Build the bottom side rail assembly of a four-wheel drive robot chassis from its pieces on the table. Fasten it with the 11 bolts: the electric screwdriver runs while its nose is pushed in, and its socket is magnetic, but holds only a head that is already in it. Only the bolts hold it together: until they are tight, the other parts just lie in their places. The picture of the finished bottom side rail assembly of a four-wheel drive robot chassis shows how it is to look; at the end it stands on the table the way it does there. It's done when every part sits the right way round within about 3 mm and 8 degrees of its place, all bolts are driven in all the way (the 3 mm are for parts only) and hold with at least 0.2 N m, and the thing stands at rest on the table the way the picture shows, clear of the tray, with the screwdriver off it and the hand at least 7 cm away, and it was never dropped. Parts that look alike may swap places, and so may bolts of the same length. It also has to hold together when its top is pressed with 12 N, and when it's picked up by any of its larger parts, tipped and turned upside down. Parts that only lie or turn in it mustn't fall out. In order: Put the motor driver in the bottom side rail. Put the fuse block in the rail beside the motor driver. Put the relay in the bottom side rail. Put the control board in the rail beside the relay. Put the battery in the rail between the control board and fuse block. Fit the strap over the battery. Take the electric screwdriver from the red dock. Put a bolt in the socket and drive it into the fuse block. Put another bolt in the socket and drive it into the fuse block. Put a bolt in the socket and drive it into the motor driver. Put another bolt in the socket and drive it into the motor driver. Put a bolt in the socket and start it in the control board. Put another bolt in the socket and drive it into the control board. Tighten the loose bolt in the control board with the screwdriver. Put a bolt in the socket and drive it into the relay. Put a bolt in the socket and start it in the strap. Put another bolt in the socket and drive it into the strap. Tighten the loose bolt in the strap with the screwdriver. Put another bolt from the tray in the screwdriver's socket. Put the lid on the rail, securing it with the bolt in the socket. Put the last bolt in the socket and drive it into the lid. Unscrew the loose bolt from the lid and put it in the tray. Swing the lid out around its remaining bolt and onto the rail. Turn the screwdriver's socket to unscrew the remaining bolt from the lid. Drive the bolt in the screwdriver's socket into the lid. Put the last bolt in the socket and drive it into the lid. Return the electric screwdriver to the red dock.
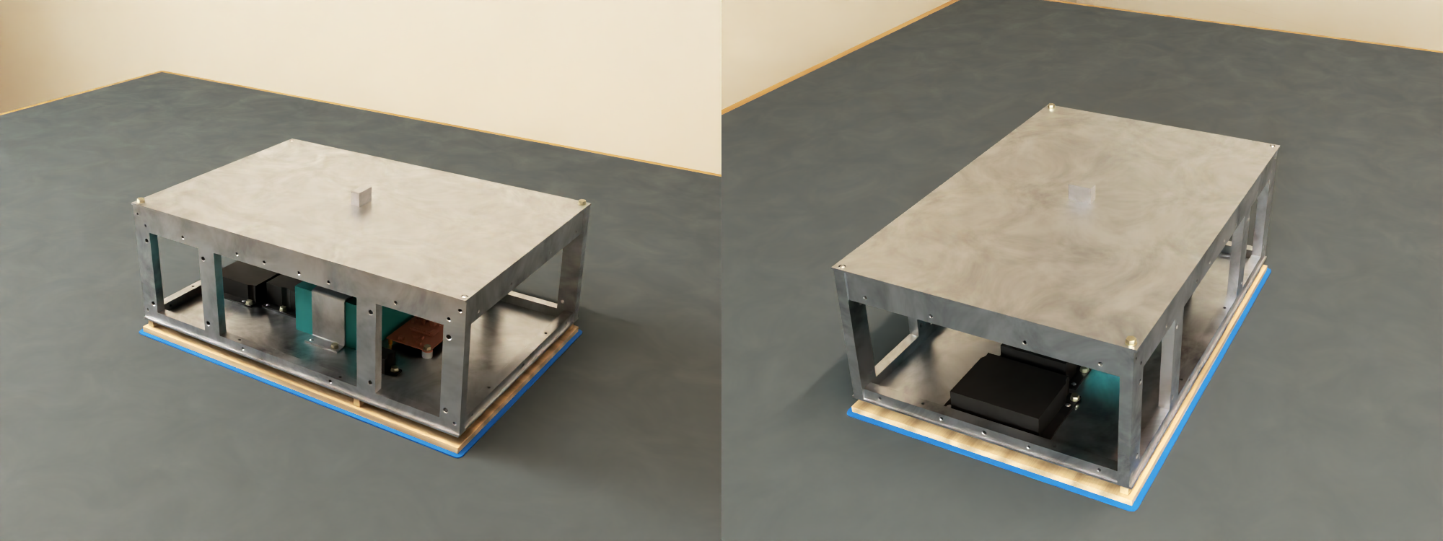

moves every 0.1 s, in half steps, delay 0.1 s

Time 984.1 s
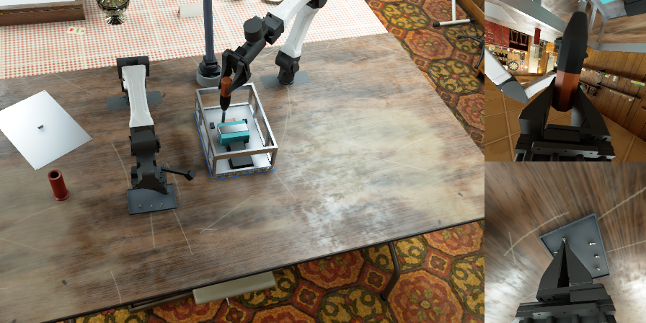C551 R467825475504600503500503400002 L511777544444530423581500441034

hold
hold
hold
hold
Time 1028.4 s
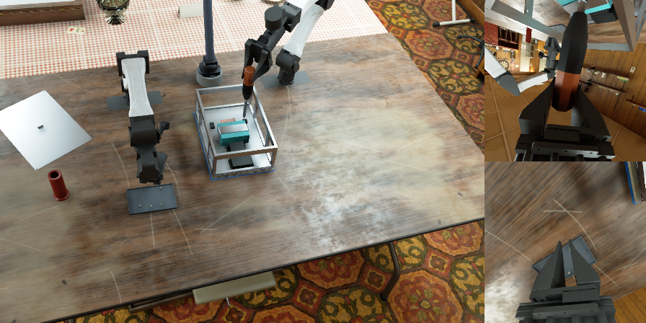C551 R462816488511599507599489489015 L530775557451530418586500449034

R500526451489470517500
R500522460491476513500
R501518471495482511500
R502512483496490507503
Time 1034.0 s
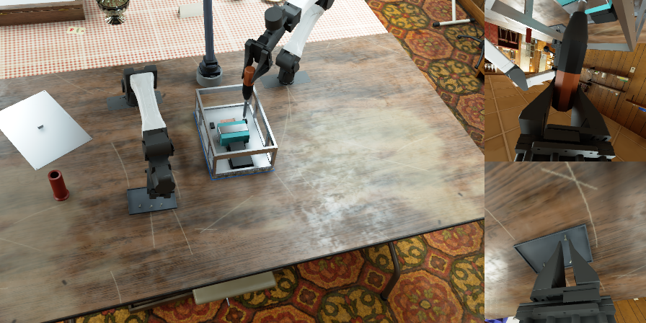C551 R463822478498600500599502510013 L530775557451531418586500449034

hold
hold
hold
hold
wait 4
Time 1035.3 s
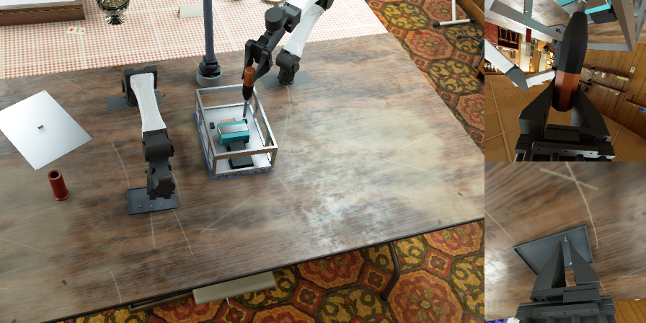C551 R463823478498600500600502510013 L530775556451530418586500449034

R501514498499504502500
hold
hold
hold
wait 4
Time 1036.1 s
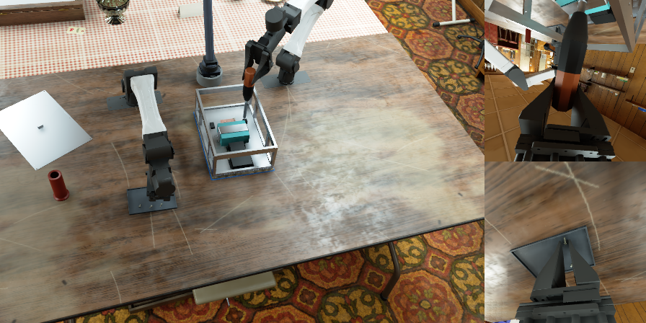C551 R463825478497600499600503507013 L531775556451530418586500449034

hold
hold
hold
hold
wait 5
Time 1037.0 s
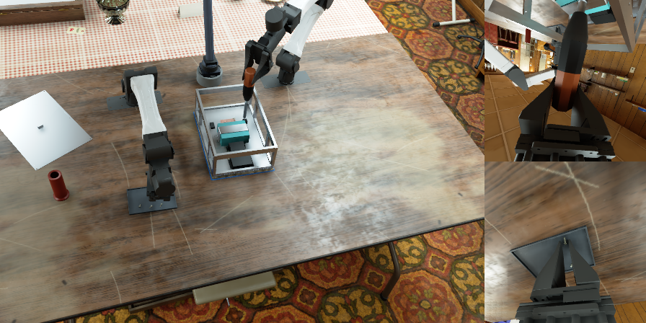C551 R463825478497600499600503507013 L531775556451530418586500449034

hold
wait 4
L490466488
L492470489
L492472489
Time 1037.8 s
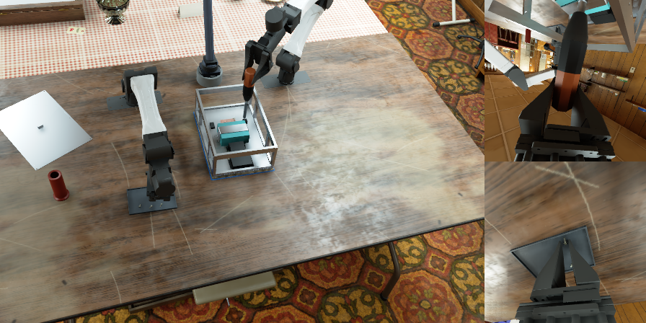C551 R463825478497600499600503507013 L531776556451530418586500449034

L491472491
L490470488
hold
hold
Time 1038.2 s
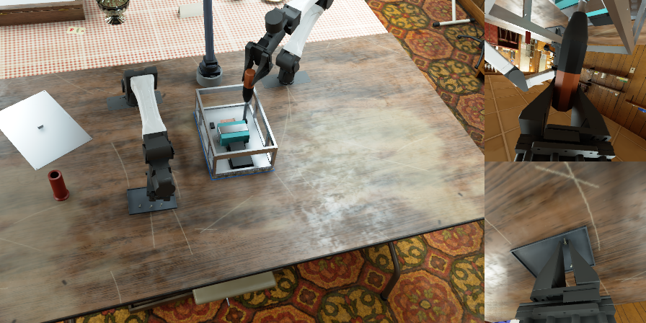C551 R463825478497600499600503507013 L531777556451530418586500449034

L492464489
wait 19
L494466490
L494468490
L493470487
L493470487
L492470489
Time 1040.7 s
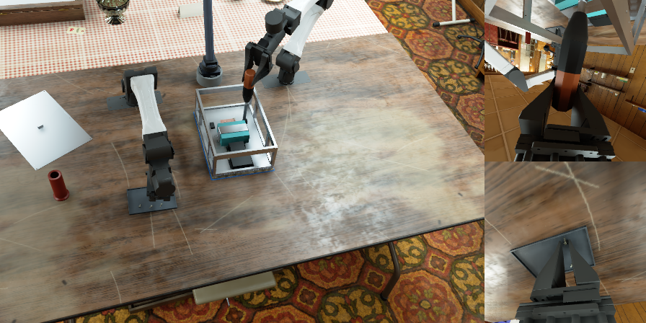C551 R463825478497600499600503507013 L531777556451530418586500449034

L494472490
hold
hold
L492470489
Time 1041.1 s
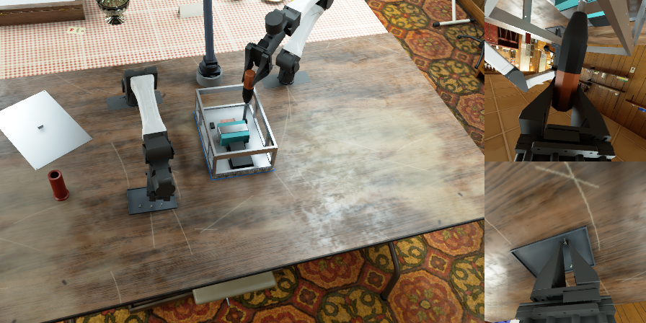C551 R463825478497600499600503507013 L531778556451530418586500449034

hold
hold
hold
hold
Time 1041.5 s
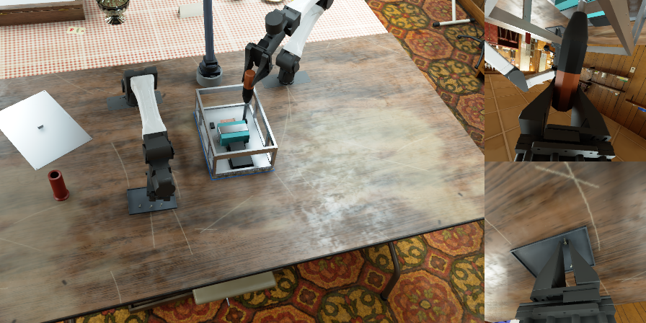C551 R463825478497600500600503507013 L531778556451529418586500449034

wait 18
R500504500 L494472490490500506500
R503504499500500500497 L496476491
R503504499502500501508 L498494499497502501500
R501502498500500500497 L504518509507502495500
L512548520519500489500
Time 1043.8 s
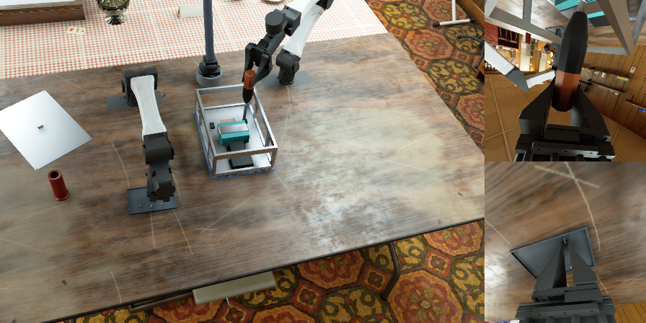C551 R463825478497600500600503507011 L531778556451530418586500448034

L522578536530500481500
R499500502500500500497 L528596546537500476500
L531606549543500472500
L532606548543500472500
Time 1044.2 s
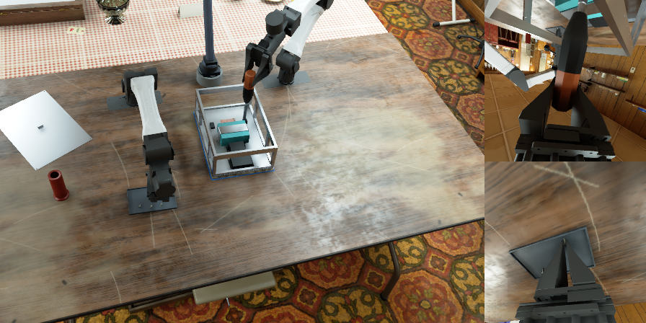C551 R463825478497600500600503507006 L531778557451529418586500449034

hold
L532600548
R500500500502500501508
hold
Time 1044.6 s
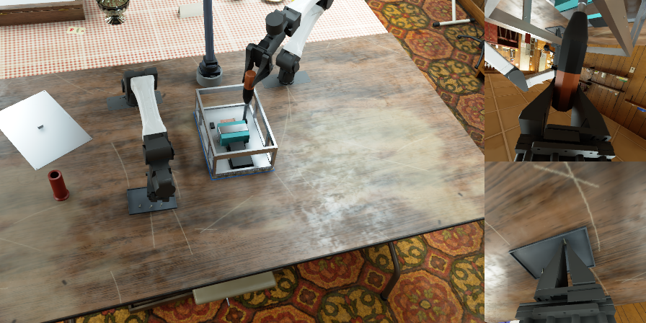C551 R463825478497600500600503507006 L531779556451529418586500449034

L531598549
hold
hold
L534598548
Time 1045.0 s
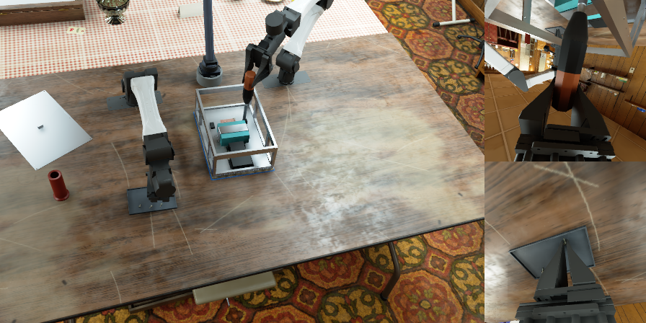C551 R463825478497600500600503507006 L531779556451529418586501449034

hold
hold
L531598549
hold
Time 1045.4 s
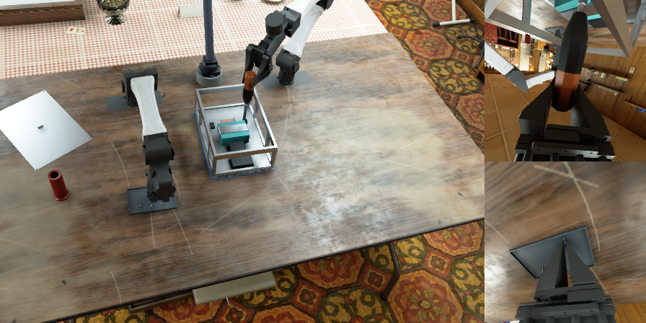C551 R463825478497600500600503507006 L531779556451529418586501449034

L531598549
hold
L532598548
hold
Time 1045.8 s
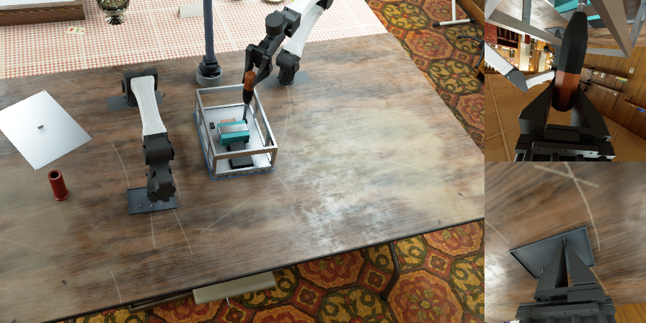C551 R463825478497600500600503507006 L531779556451530418586501449034

L531596549
hold
hold
hold
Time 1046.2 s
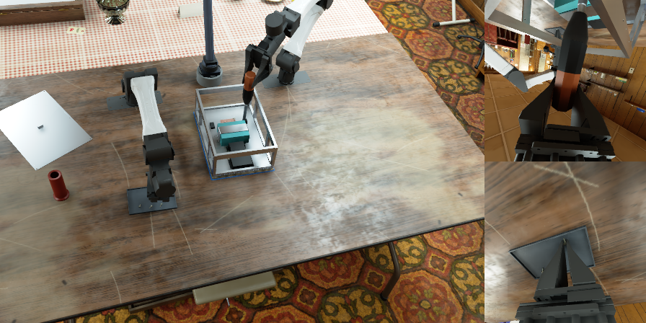C551 R463825478497600500600503507006 L531779556451530418586501449034

L534596548
hold
hold
hold
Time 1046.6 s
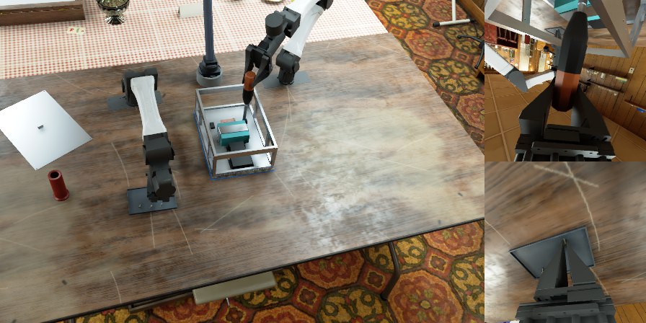C551 R463825478497600500600503507006 L531779556451530418586501449034

hold
hold
hold
L531598549
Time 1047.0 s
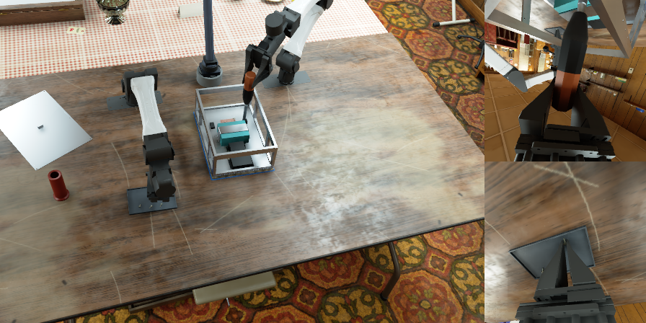C551 R463825478497600500600503507006 L531779556452530418586501450034

hold
L530596551
L528596550
L531598549
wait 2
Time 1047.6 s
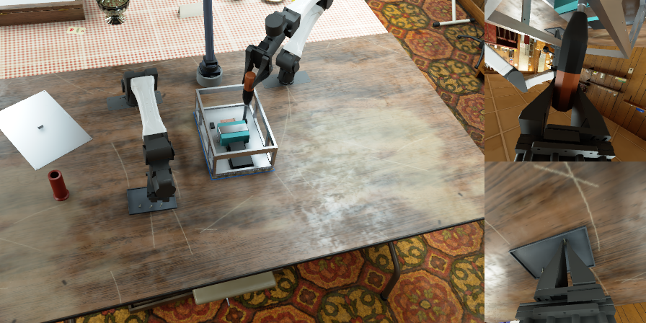C551 R463825478497600500600503507006 L531780556452530418586501450034

hold
L531598549
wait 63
L529588544535502475500
R499496502500500500500 L519560530525502481500
R500490500 L506532514514502489500
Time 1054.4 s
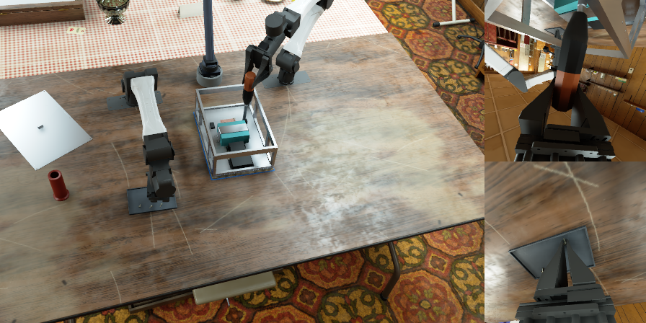C551 R463825477497600500600503507006 L531780556451529418586501449034

R500486500 L503508504504500496500
R498486499500504500500 L499492497497500501500
R500492500500518500500 L496484494495500502500
R500496500499534502500
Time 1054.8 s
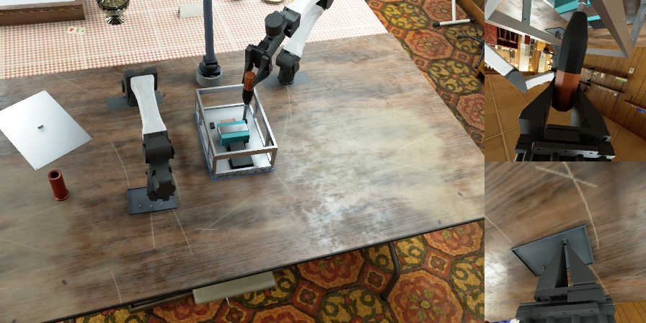C551 R463823478497600500600503507006 L531780556451530418586501449034

R500500500497554501500 L499508502503500499500
R499500502497568501500 L505536512513500493500
R500500500497574501500 L514562525522500487500
R500500500497578501500 L524584537532500480500
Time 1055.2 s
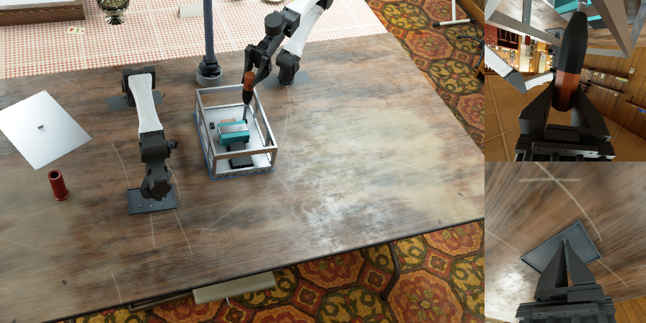C551 R463823478497600501597503476006 L531780556451530418586500449034

R500500500499578502500 L530600547539500475500
R500498500499574502500 L534608553543500472500
R500500500497560501500 L535606551543500472500
R501500498498544499500
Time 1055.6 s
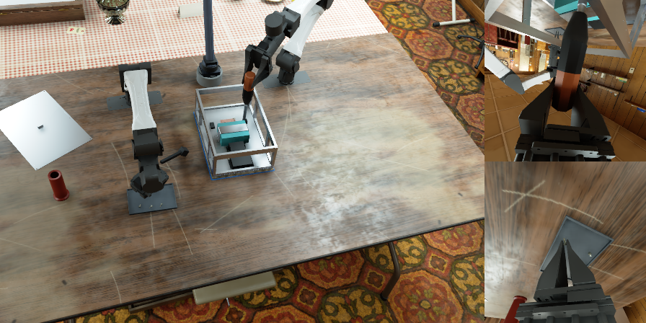C551 R463823478497600502577503436006 L531780556451530418586500449034

R504502493498524499500
R505506487
R502510487
R502512492501500498500
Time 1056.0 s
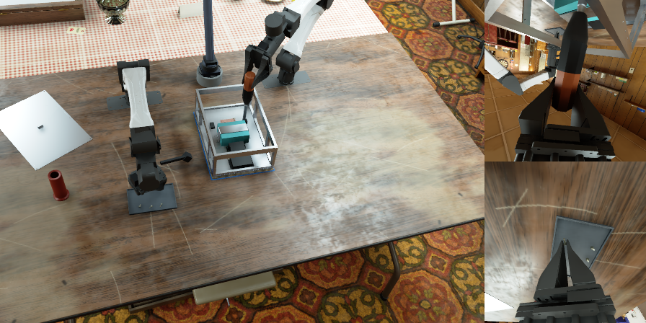C551 R463823477498600502559502419006 L531780556451530418586500449034

R502510496
R501508498
hold
hold
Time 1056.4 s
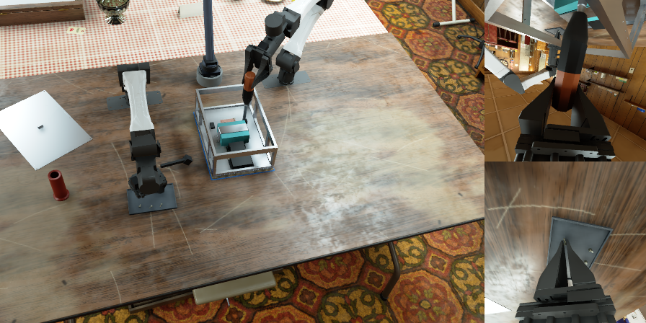C551 R464825476499600502558502419006 L531780556451530418586500449034

hold
hold
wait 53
R500502500500500500514 L533600550
R500502500500500500506 L524576537532502480500
